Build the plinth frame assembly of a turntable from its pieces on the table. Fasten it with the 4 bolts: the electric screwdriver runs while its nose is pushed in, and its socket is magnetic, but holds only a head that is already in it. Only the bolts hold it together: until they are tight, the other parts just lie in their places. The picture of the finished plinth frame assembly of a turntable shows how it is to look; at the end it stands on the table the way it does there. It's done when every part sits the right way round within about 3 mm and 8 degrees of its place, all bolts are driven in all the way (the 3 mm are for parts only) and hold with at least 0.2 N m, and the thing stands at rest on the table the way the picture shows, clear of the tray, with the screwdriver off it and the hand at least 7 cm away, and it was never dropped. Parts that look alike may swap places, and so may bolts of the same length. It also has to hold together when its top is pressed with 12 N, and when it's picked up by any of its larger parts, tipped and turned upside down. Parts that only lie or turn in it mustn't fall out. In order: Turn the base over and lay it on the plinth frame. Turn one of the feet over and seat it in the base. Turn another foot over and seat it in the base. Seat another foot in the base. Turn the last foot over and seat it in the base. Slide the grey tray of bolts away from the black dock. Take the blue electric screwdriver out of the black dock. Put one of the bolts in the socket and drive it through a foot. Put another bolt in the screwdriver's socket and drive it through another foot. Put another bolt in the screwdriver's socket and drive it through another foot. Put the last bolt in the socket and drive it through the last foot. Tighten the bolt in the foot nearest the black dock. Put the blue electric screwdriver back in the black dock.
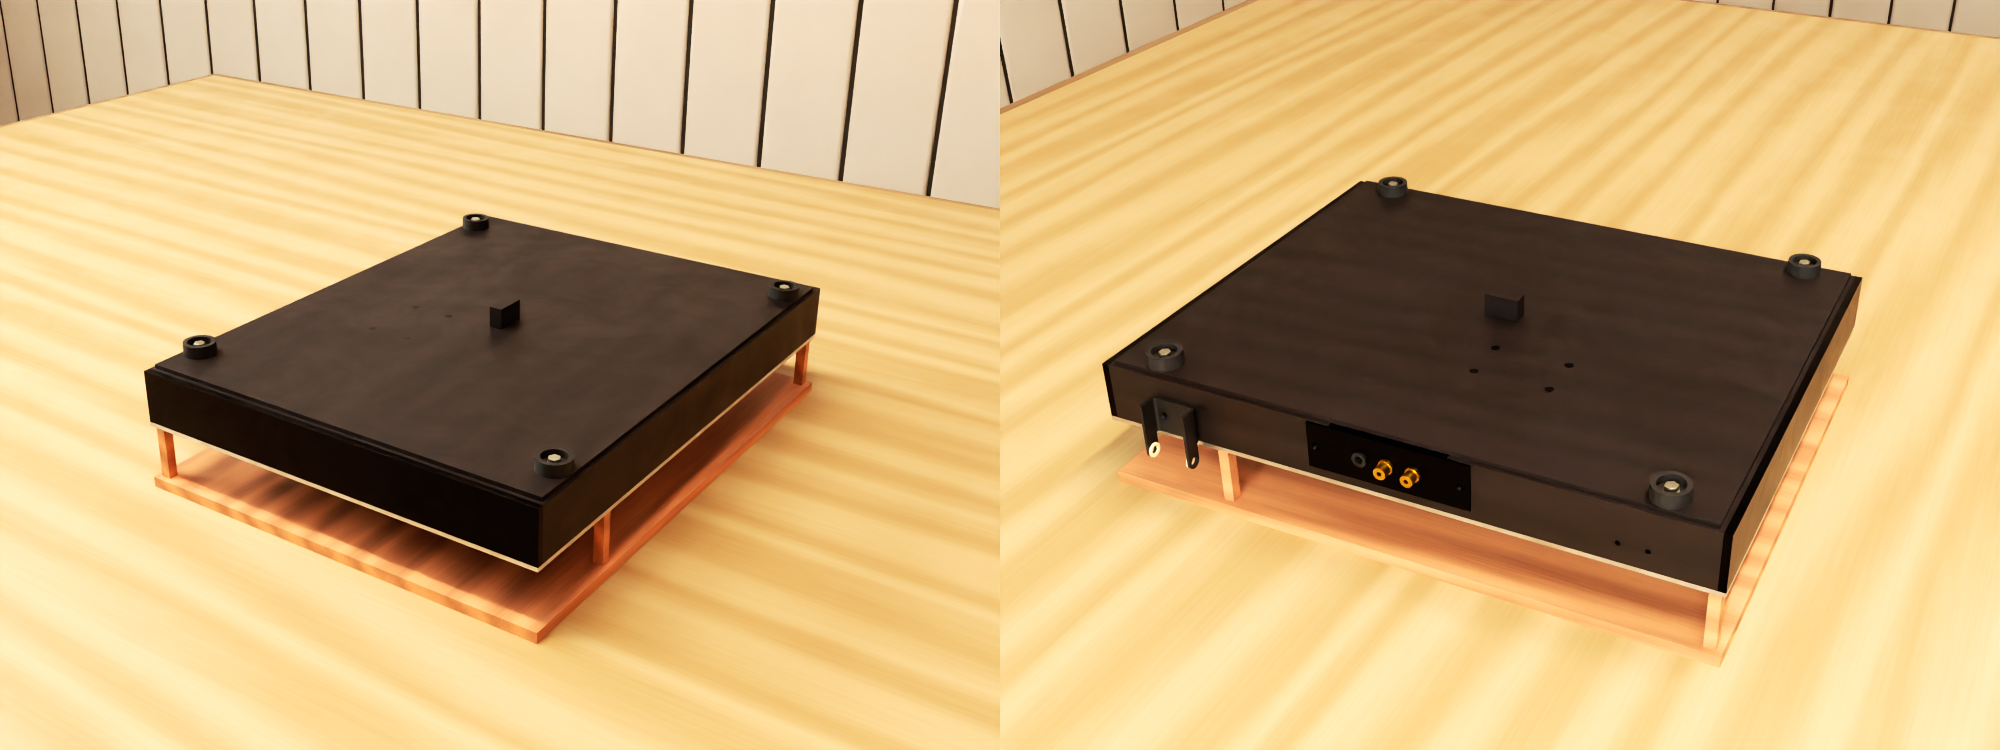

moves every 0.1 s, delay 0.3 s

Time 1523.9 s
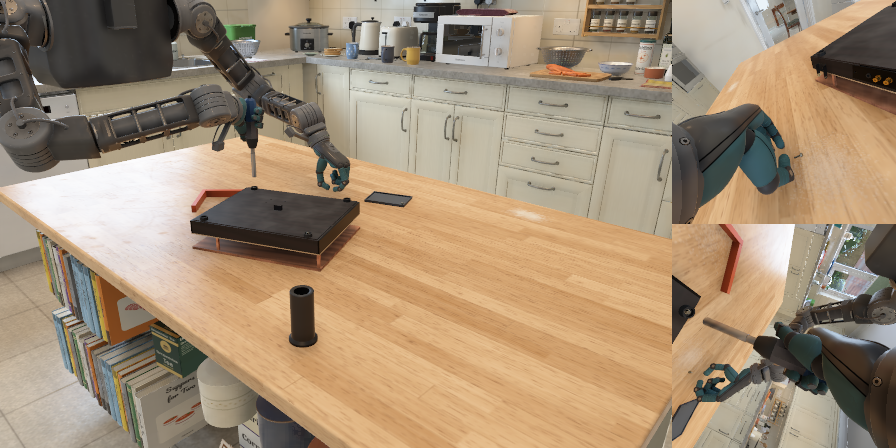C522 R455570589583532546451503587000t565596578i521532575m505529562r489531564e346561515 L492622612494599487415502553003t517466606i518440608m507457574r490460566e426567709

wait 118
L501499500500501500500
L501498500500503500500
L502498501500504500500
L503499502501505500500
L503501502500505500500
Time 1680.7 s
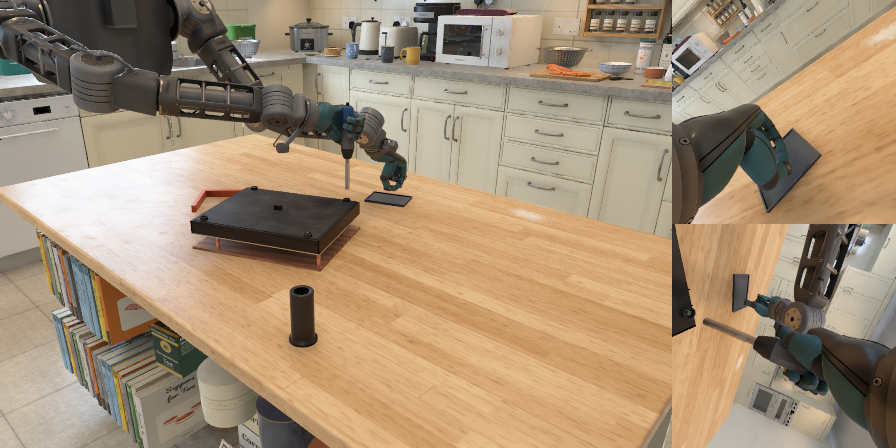C522 R514571555591532474527503596000t565596578i521532575m505529562r489531564e378535528 L532619605501600500433500425000t518459605i519447607m507455563r490456556e442573643

L460499503500518500500
L461500503501518500500e476510536
L461504501500518500500
L463509501500517500500
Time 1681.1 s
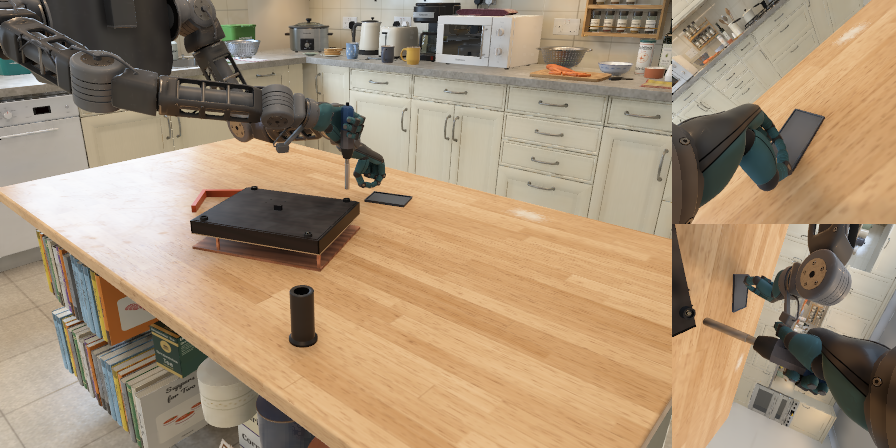C522 R514571555591532474527503596000t565596578i521532575m505529562r489531564e378535528 L516618606501600500417501444000t518459605i519447607m507455563r490456556e429582656

L470513501500513500500
L478514501500509500500
L489511500500506500500
L495508499
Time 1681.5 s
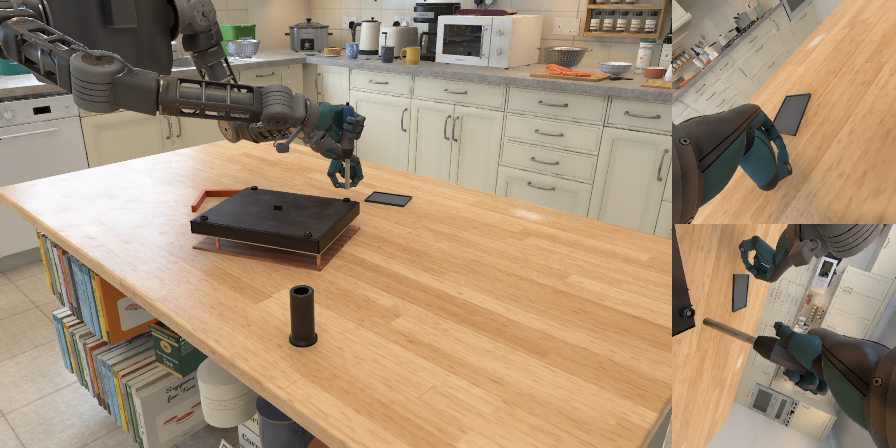C522 R514571555591532474527503596000t565596578i521532575m505529562r489531564e378535528 L500619607502600500406502467000t518459605i519447607m507455563r490456556e419586670

L499504499500501501500
hold
L501500500
Lt500497499
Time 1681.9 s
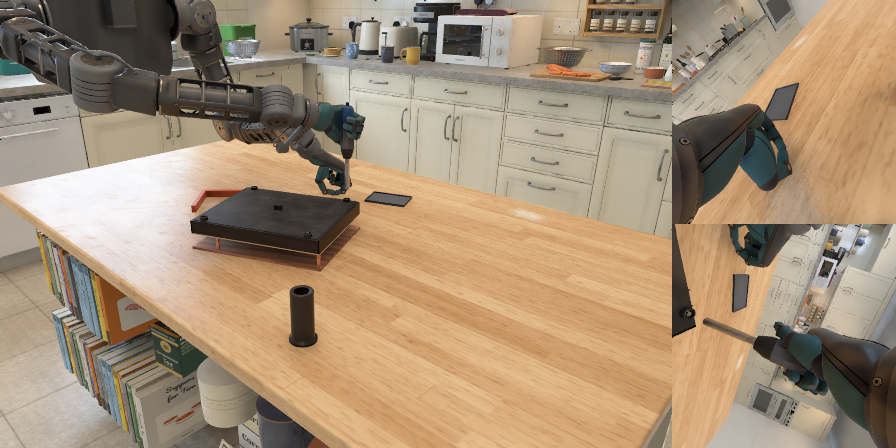C522 R514571555591532474527503596000t565596578i521532575m505529562r489531564e378535528 L493624607502600500403502476000t518459605i519447607m507455563r490456556e415586675

hold
hold
Li501507495
hold
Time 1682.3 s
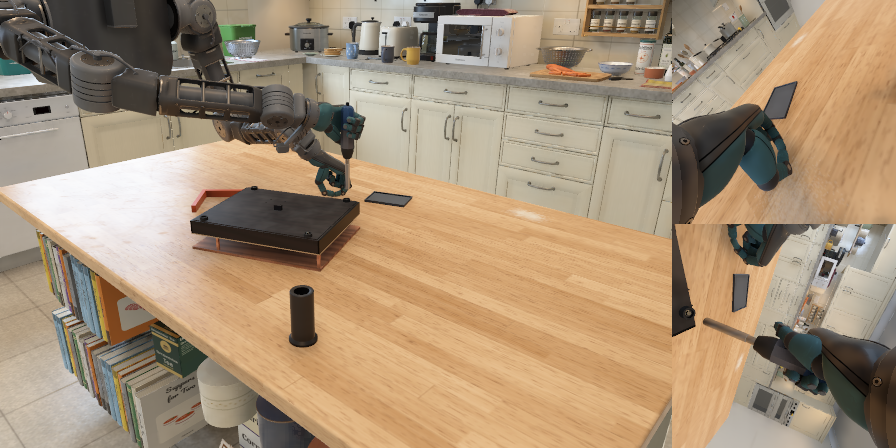C522 R514571555591532474527503596000t565596578i521532575m505529562r489531564e378535528 L493625607501600500403501476000t518459605i519447607m507455563r490456556e415586675

hold
L501501500
L501502500
L501504500
L500505500
L500505500
L500504499
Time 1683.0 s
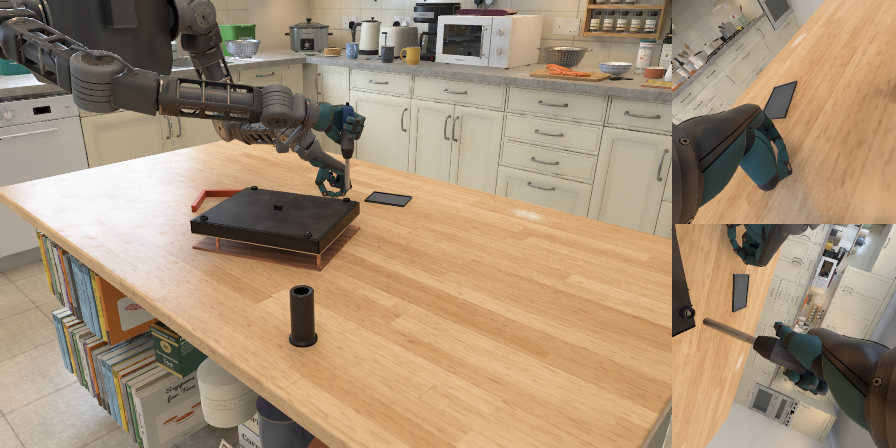C522 R514571555591532474527503596000t565596578i521532575m505529562r489531564e378535528 L494625607501600500403501476000t518460605i519447607m507455563r490456556e415586675

L500503499
L500503499
L500503500
L501503500
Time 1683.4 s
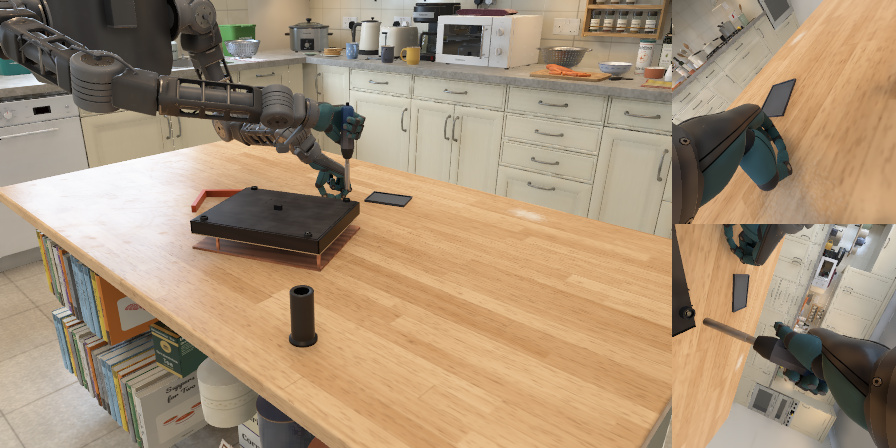C522 R514571555591532474527503596000t565596578i521532575m505529562r489531564e378535528 L494627607501600500403501476000t518460605i519447607m507455563r490456556e414586675

L501503500
L500503500
L500503501
L500500500
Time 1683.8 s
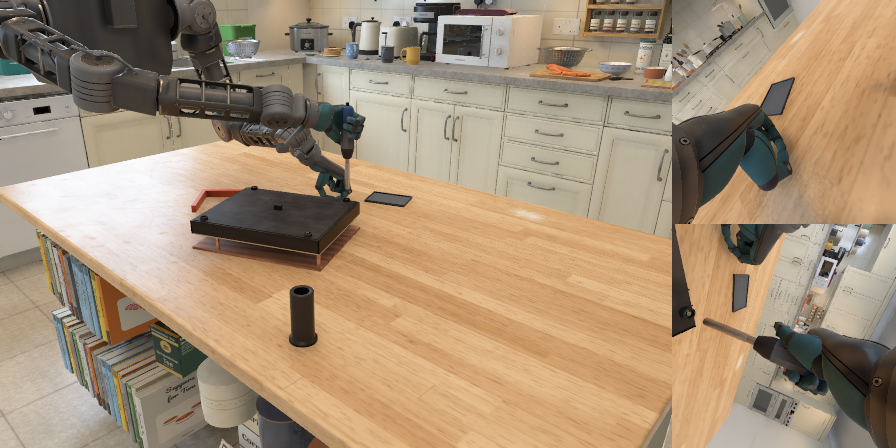C522 R514571555591532474527503596000t565596578i521532575m505529562r489531564e378535528 L494628607501600500403501476000t518460605i519447607m507455563r490456556e414586675

hold
hold
hold
hold
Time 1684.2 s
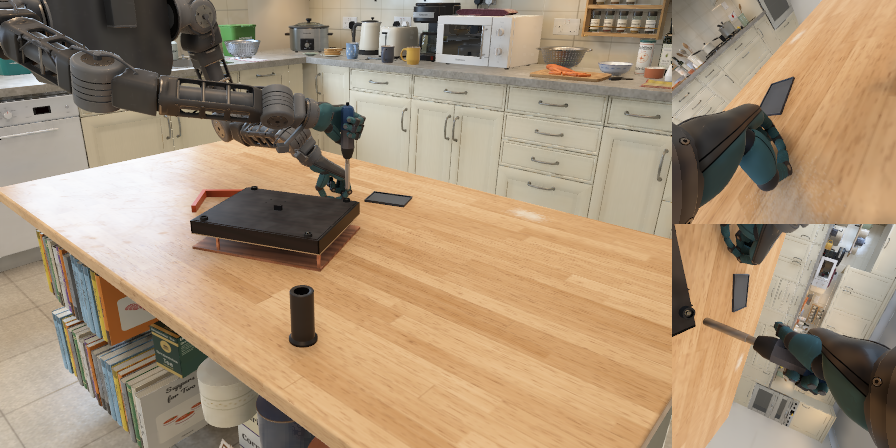C522 R514571555591532474527503596000t565596578i521532575m505529562r489531564e378535528 L494629607501600500403501476000t518460605i519447607m507455563r490456556e414586675

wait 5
Lt500498500i501505496
L500500501t500499500i501503497
Li501502498m500501501r500501501
Lt500500501i500502499m500501502r500501502
Li500501499m500501503r500501503
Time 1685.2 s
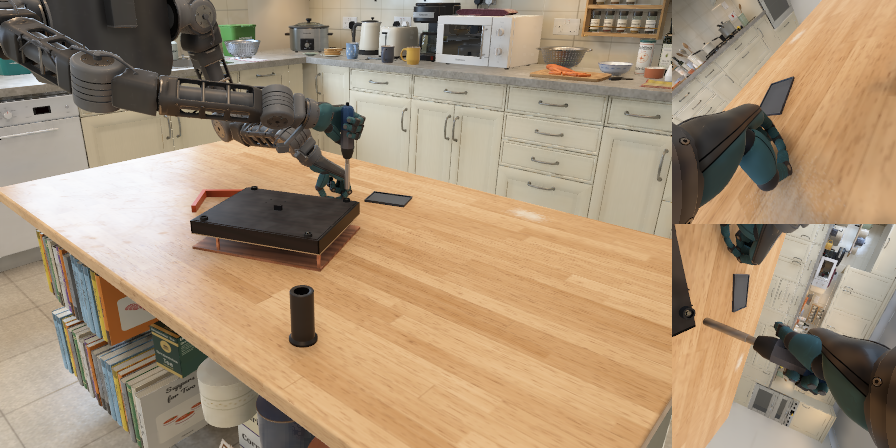C522 R514571555591532474527503596000t565596578i521532575m505529562r489531564e378535528 L494629607501600500403501476000t518460605i519447607m507455563r490456556e414586675

Lt500501500m500500503r500501503
Lm500500503r500501503
Li500500501m500500503
Lm500500503r500501502
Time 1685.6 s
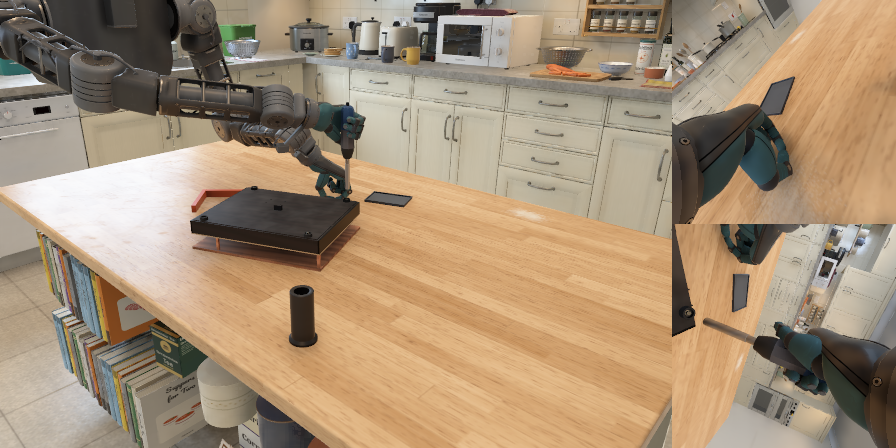C522 R514571555591532474527503596000t565596578i521532575m505529562r489531564e378535528 L494629607501600500403501476000t518460606i519447607m507456565r490458558e414586675

Lr500501502
Lm500500502
Lt500502500i500497500m500500502r500500502
Lt500505501i499494501m500500502r500500503
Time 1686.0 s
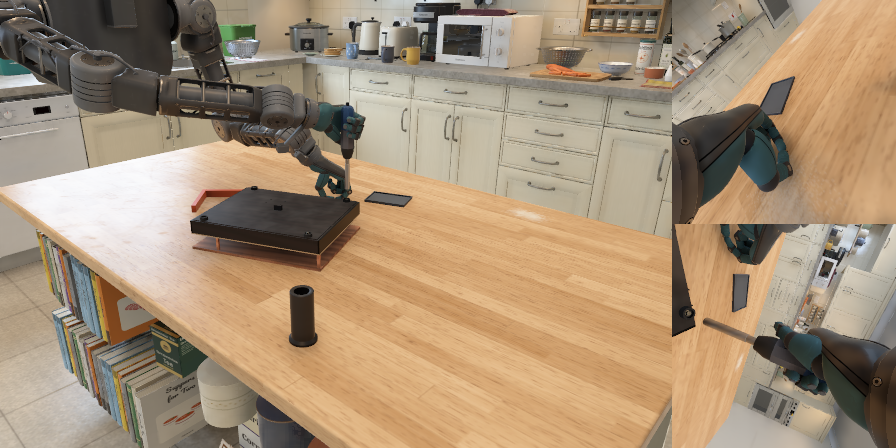C522 R514571555591532474527503596000t565596578i521532575m505529562r489531564e378535528 L494629607501600500403501476000t518461606i519447607m507456569r490459561e414586675

Lt500505501i499493501m499500502r500500504
Li499494501m499500502
Lt500503500m500500502
Li499497500m500500502
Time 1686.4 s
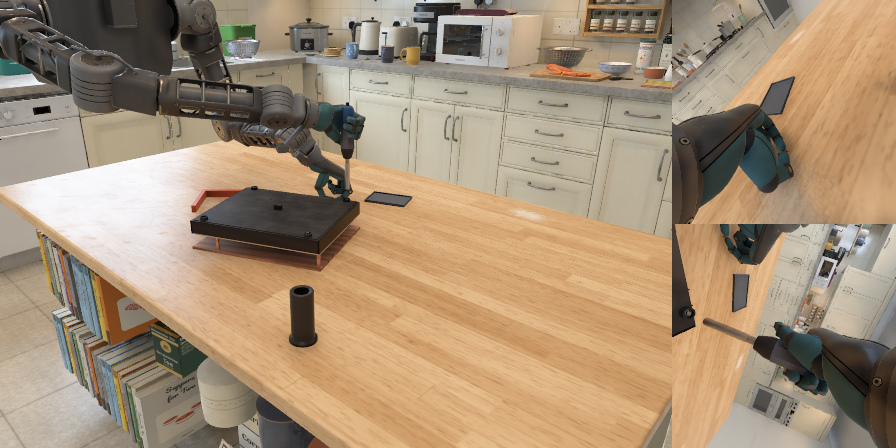C522 R514571555591532474527503596000t565596578i521532575m505529562r489531564e378535528 L494629607501600500403501476000t518464606i519443607m507456571r490459564e414586675

L500499499
L499497500i499499501
L499494501t500499500i500501500r500500499
L499492502m500500499r500500498
L500489504m500500498
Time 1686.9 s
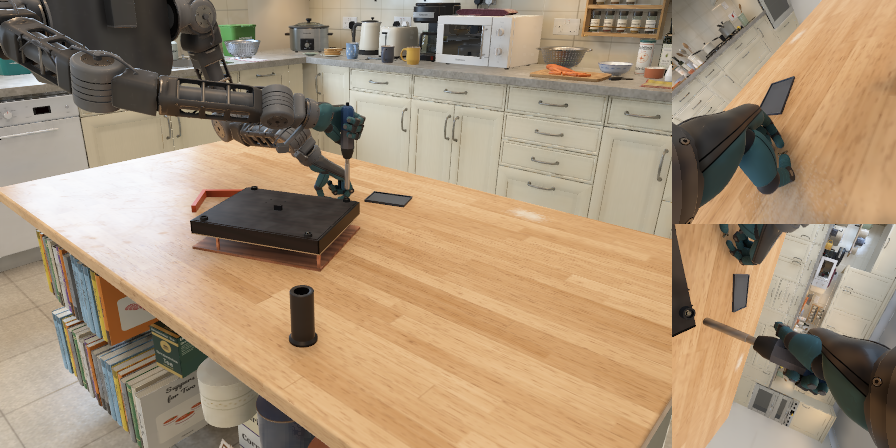C522 R514571555591532474527503596000t565596578i521532575m505529562r489531564e378535528 L494629607501600500403501476005t518467606i518438607m506456574r490459566e414586675

L500488505r500500498
L500489505m500500498
L500493503
L500496501
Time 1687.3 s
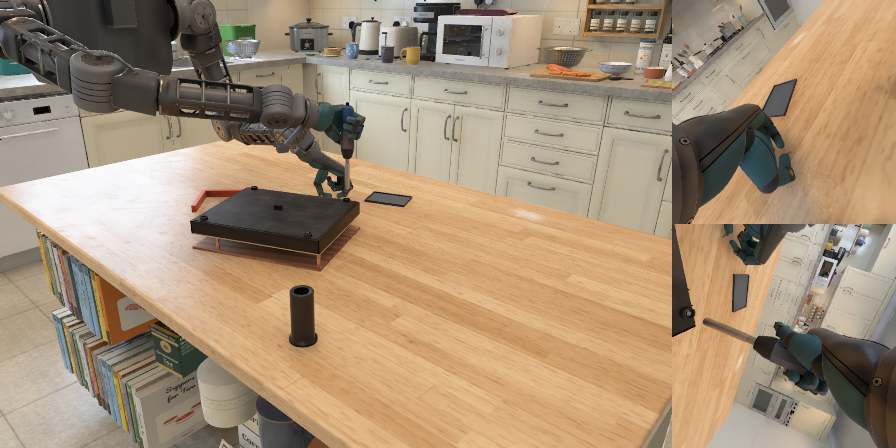C522 R514571555591532474527503596000t565596578i521532575m505529562r489531564e378535528 L493626608501600500403501476004t518466606i518439608m506456573r490459565e414586676

hold
hold
hold
hold
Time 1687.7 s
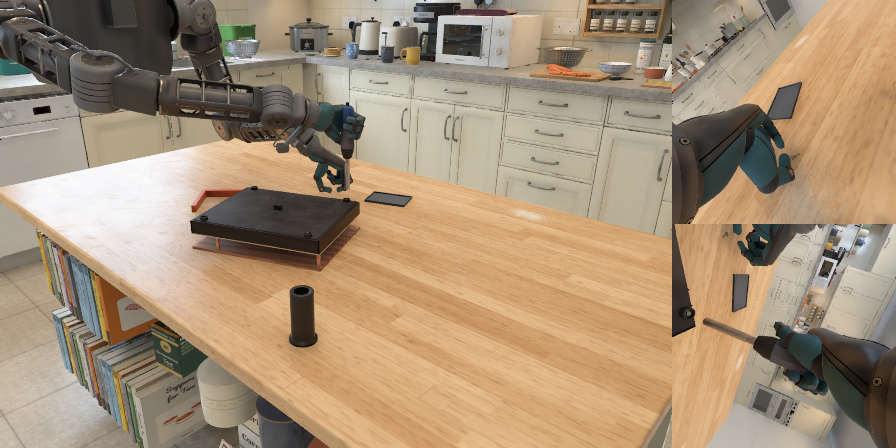C522 R514571555591532474527503596000t565596578i521532575m505529562r489531564e378535528 L493622609501600500403501476003t518466606i518439607m506456571r490459563e414586677

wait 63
L501500500500501500500t500498499i500502499
L501500500500503500500t500496498i501504498m500500498r500500498
L501499499500505500500t500495498i501505498m500500497r500500497
L500498499500509500500m500500497
L500497499500513501500t499503502i499498502m500501500r501500500
L501497500500517501500m500502504r500500505
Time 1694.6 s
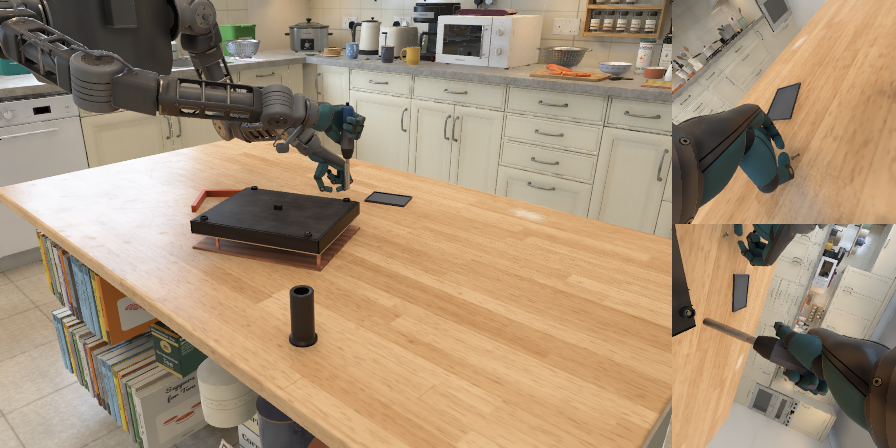C522 R514571555591532474527503596000t565596578i521532575m505529562r489531564e378535528 L493622609501600500402501479000t518463605i519442606m506456570r490459562e414586677

L501497499499519501500t500504502
L501498498499519501500m500500502r500500504
L500497498499519501500m500499502
L501496498500519502500
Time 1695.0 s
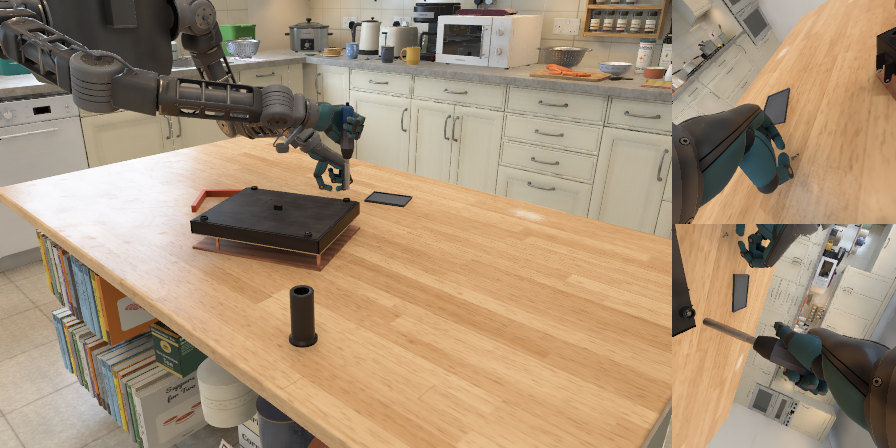C522 R514571555591532474527503596000t565596578i521532575m505529562r489531564e378535528 L493621609500600500400500498000t517465606i518441608m506458571r490460564e416584682

L501496499500520502500e515487520
L502496498499520501500m500499501
L501497499499519501500m500499501
L500497499499519502500
